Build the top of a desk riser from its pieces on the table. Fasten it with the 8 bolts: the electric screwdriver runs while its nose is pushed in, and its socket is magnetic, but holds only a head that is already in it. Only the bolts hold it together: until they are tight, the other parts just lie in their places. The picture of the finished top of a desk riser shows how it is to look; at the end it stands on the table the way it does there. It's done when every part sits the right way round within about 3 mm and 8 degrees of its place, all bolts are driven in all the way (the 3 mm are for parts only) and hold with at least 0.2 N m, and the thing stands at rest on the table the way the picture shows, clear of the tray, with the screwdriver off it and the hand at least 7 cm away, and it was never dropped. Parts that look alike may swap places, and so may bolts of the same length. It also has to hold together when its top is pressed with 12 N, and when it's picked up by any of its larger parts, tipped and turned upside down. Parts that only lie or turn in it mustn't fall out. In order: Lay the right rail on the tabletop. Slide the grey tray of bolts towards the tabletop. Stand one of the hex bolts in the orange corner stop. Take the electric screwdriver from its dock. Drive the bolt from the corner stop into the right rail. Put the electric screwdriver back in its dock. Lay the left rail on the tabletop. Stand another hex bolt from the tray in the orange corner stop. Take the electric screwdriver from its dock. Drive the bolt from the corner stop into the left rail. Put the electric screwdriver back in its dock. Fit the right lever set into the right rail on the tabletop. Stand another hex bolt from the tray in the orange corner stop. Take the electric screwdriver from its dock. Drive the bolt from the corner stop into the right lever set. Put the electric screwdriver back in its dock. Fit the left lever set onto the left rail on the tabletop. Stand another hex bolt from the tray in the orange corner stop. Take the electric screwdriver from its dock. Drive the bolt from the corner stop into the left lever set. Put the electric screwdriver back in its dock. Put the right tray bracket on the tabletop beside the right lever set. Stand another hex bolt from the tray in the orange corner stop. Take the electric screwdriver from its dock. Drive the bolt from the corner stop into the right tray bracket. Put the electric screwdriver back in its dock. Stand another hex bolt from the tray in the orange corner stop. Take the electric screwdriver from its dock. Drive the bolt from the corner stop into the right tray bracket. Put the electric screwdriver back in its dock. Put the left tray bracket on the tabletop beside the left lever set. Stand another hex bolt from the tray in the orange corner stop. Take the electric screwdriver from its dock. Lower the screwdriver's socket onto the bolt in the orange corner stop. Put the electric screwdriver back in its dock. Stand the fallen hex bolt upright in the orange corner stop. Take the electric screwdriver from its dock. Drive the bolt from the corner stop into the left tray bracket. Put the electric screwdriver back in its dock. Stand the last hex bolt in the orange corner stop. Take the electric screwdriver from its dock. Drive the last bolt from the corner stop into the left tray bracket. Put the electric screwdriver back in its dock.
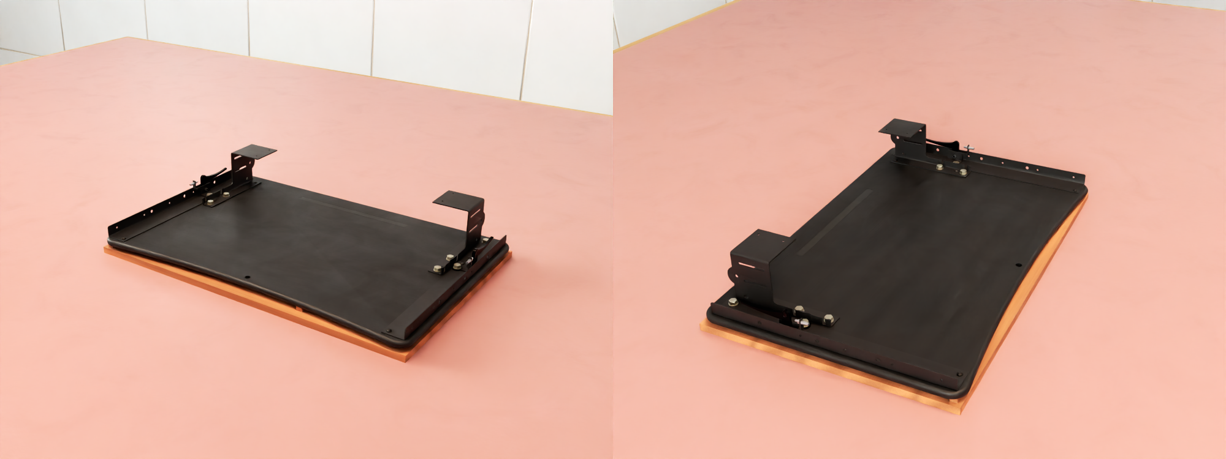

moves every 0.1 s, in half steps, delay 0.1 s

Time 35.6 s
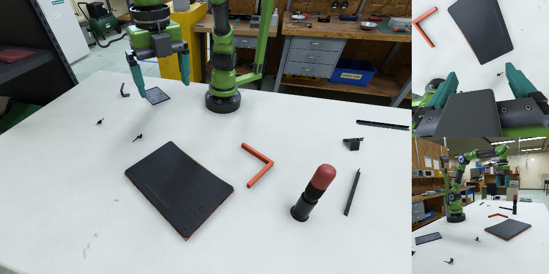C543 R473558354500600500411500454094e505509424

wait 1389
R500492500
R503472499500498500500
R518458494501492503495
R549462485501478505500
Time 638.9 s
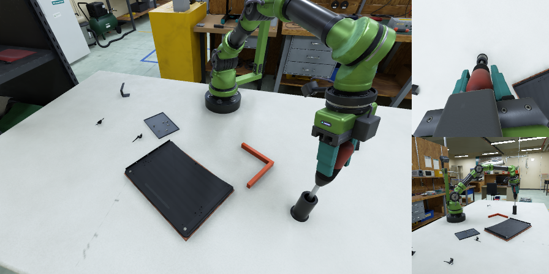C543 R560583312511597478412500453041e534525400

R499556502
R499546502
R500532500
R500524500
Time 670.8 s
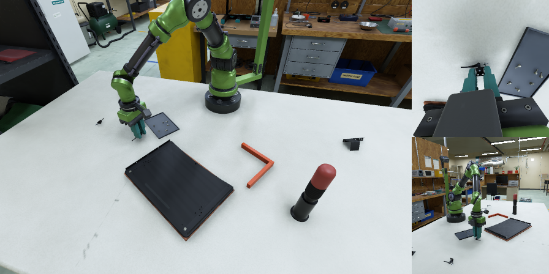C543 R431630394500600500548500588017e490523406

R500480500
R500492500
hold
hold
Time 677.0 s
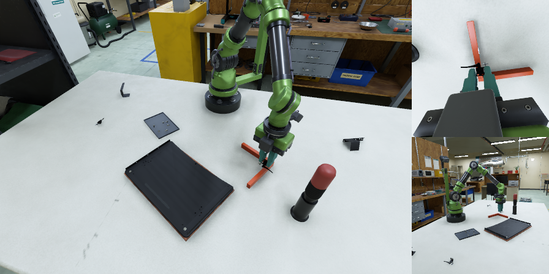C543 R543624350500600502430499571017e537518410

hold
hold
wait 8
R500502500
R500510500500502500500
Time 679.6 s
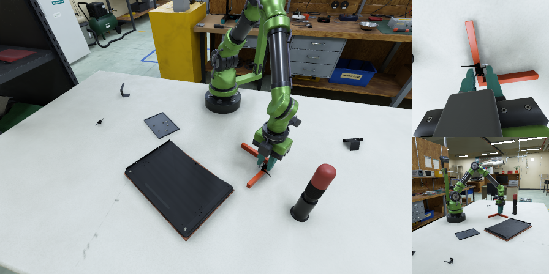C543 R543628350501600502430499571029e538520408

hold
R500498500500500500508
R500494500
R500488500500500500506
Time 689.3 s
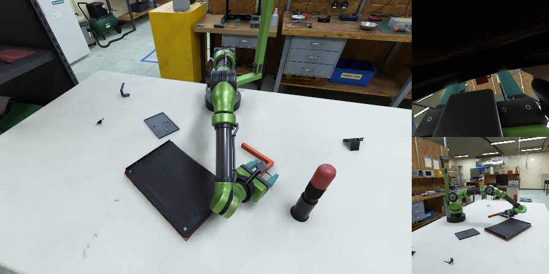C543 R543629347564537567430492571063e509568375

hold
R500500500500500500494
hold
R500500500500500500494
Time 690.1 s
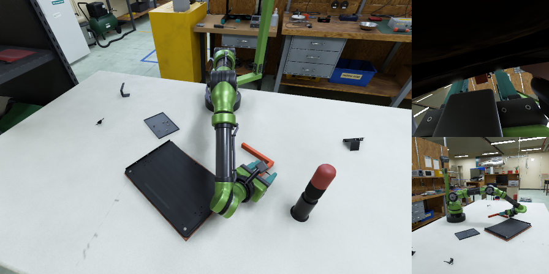C543 R543628347564537567430492571053e509568375

R500468500
R500472500
R500484500
R500494500
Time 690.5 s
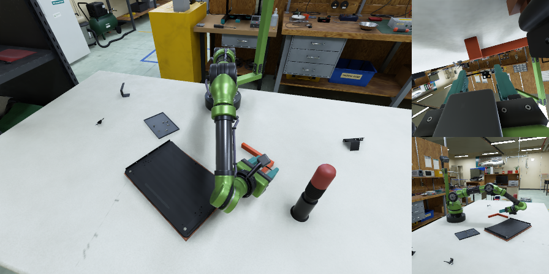C543 R543622347564537567430492571053e509563376

R500498500
hold
Re486502501
hold
hold
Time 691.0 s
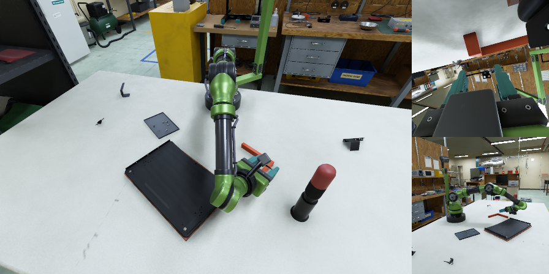C543 R543622347564537567430492571053e507563376

hold
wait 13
R488492500499504506500
R473482502497508512500
R449480507494516525500
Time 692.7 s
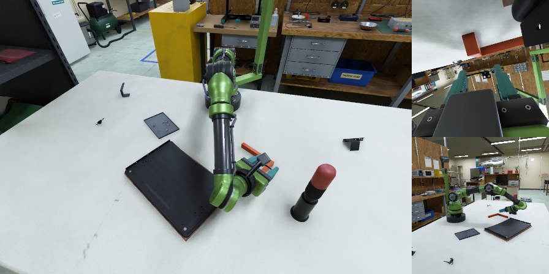C543 R542621347564538566431491572053e507561377

R426482511493524535500
R413484513491528541500
R406486513492528544500
R404488512493528547500
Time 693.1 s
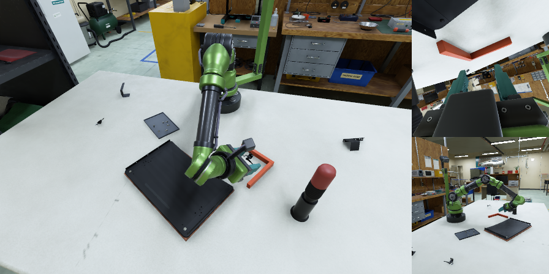C543 R527617349563557553448480583053e506544384

R402490511493530547500
R402494511495532546500
R399496511497534547500
R401498512497534547500
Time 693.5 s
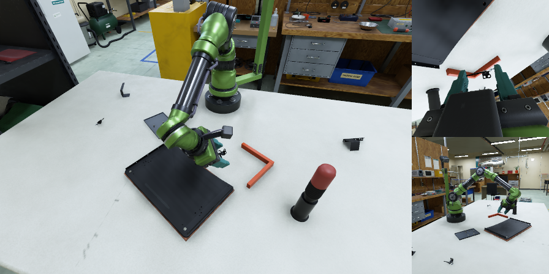C543 R505615351549580536478472593053e507531392

R401502512497534547500
R403504513500536547500
R403504513501536548500
R404506512502536546500
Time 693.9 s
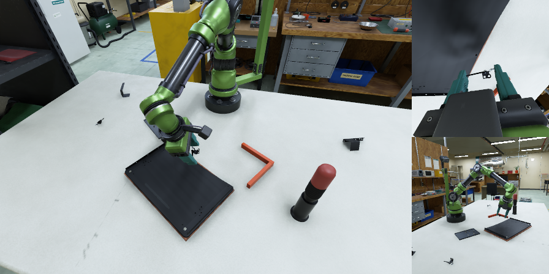C543 R483615354526594524515472595053e510526396

R402508511504536547500
R401510512504536547500
R402512511504536547500
R408514509506534544500
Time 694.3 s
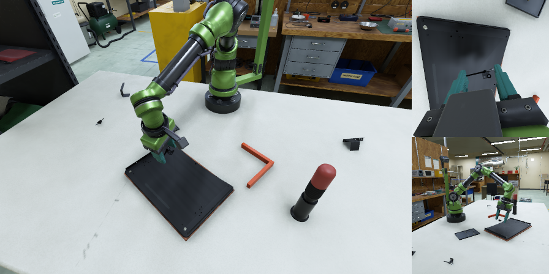C543 R462617357498597523549481585053e513529394

R417516510507530539500
R434516509504524533500
R451518508502518524500
R470522503502510513500
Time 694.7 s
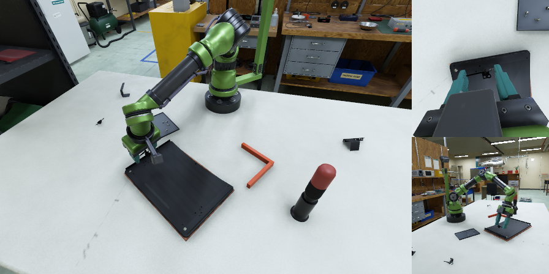C543 R443620359476592530571496570053e514538387

R486526501501504505500
R497518501
hold
R500502500500500500500
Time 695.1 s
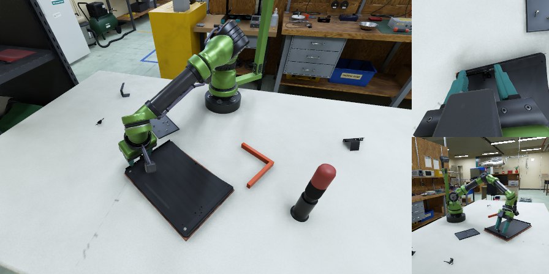C543 R439625360471590532575500567053e513542384

hold
R500500500
hold
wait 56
R500504500
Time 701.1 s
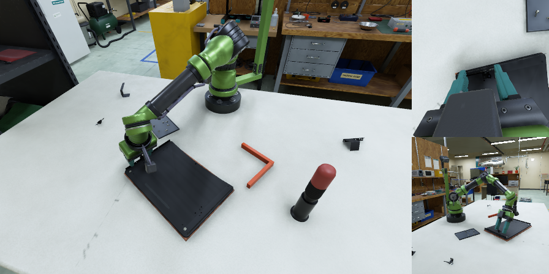C543 R439625360471590532575500567053e513543384

R498510499500502500500
R497514501
R497512501
hold
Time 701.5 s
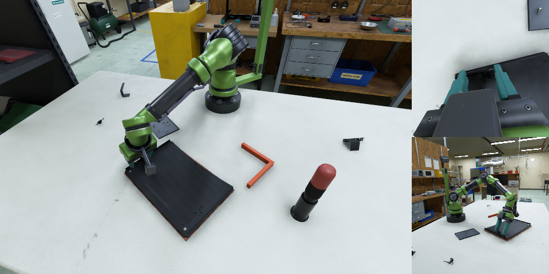C543 R439627360471590533575500566053e513544383

R500502500
hold
R500500500501500498500
hold
hold
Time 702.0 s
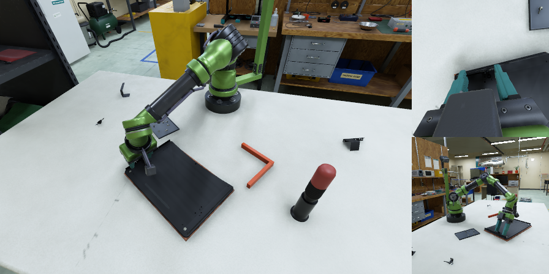C543 R439628359472590533575500566053e512544383

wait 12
R502500501501500503500
R502500501501500505500
R500502500
R500504500
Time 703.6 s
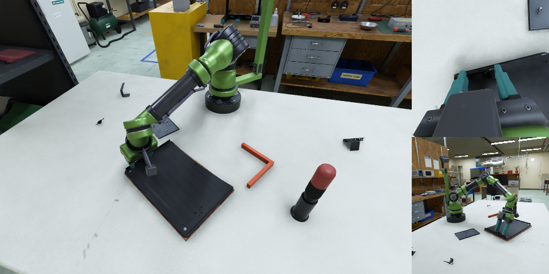C543 R439628360470590533575500566053e513544383

hold
R500502500
R500502500
hold
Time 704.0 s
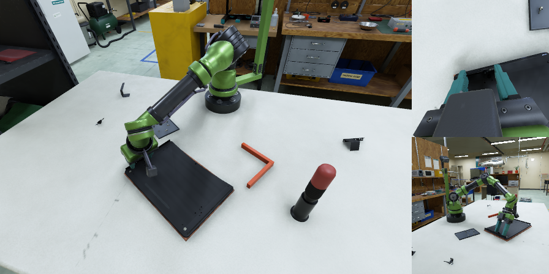C543 R439628360470589533575501566053e513545382

hold
R502502501
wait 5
R500502500
hold
hold
hold
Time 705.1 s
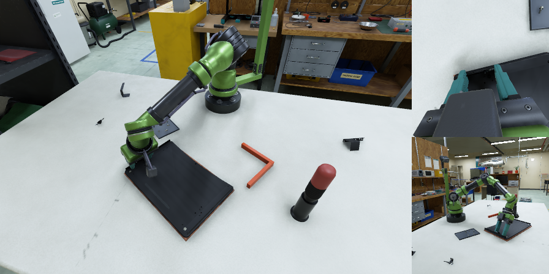C543 R439629360470589533575501566053e513545382

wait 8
R502502501500500500514
R502502501500500500507
hold
hold
hold
hold
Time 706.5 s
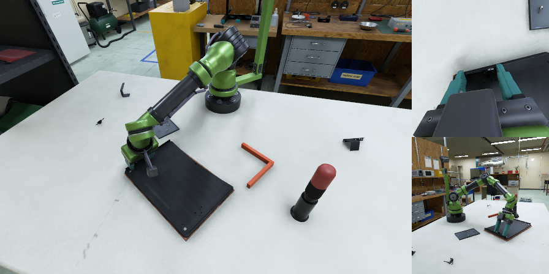C543 R439629360470589533575501566060e514545382

hold
R498494499
R499486497
R502480497
R502482497
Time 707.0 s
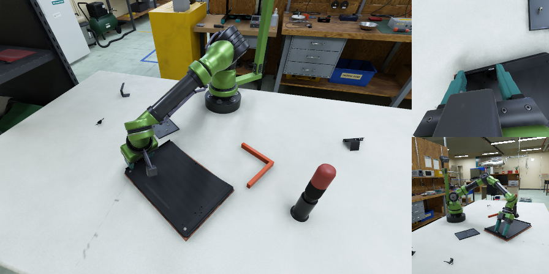C543 R439628360470589533575501566060e514545383

R501488498
hold
hold
hold
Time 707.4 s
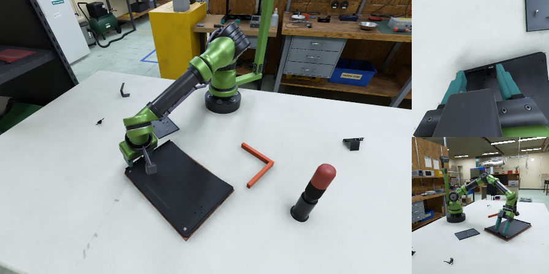C543 R439625359470589533575501566060e514543383

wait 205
R500496500500502500500
R502482508497506501500
R504470516492514502493
R509476531486532503500
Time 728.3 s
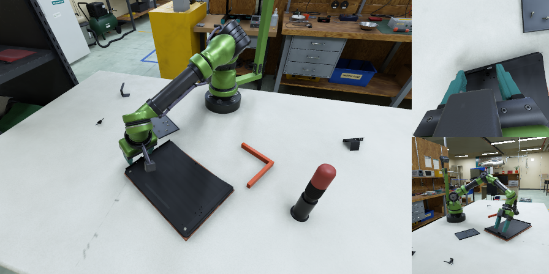C543 R440622360471590533578502563060e514542384

R514488546481548505487
R516496554476554504500
R515496556476556504488
R514498558479556504500
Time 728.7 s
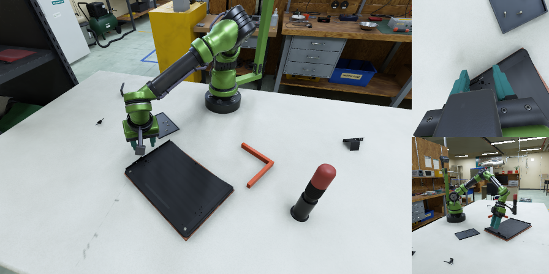C543 R443620371479594527594512531041e517535388

R515502560480556502494e515482514
R516504559480556502500
R516504559482556503495
R517506557483556501500
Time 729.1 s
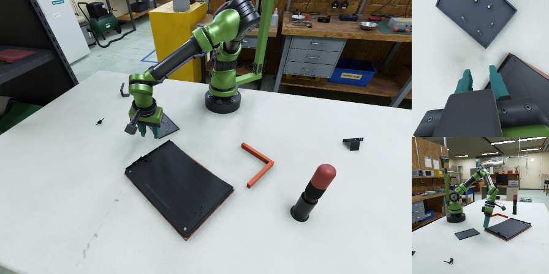C543 R446620384487597520598516486030e520531392

R518508555484558500494
R516508554484558500500
R516510554485558498500
R516512554486558496500
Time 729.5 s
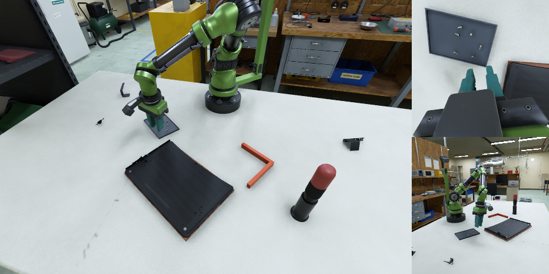C543 R450622396494599511582511443024e521528395

R516516554486556496500
R514520551486552496500
R509524543489546498503
R505528526494528499500
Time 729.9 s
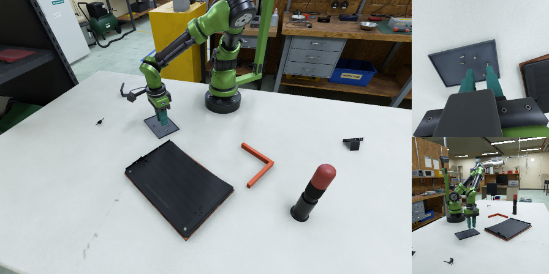C543 R453626407499600501551501414024e518526396

R503528511498510499500
R501518503
R502506501500500500496
hold
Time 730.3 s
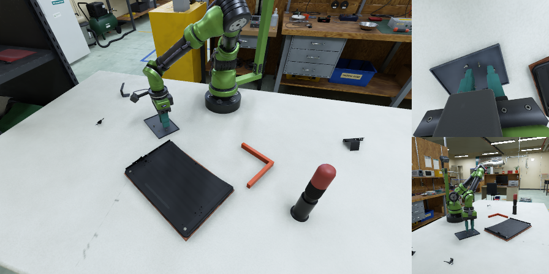C543 R453630410500600500544500410027e515528394

hold
R499500497500500500506
hold
R500500500
